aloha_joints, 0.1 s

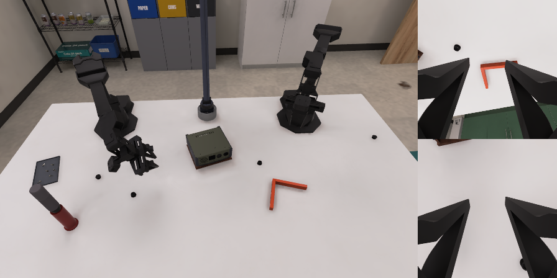R joints 24 20 92 31 77 89, 395 -208 102, -31 41 -86, 93 31 -18, 40. L joints 28 -26 123 -1 68 0, 302 344 190, 23 -11 -97, 46 89 1, 40. Camera 974 6 810, -70 0 -71, 2 100 -2
[0.487, -0.454, 2.147, -0.011, 1.187, 0.008, 0.60, 0.421, 0.346, 1.612, 0.538, 1.348, 1.550, 0.60]

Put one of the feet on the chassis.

[0.464, -0.454, 2.149, -0.002, 1.184, -0.010, 0.60, 0.434, 0.325, 1.610, 0.403, 1.296, 1.388, 0.60]
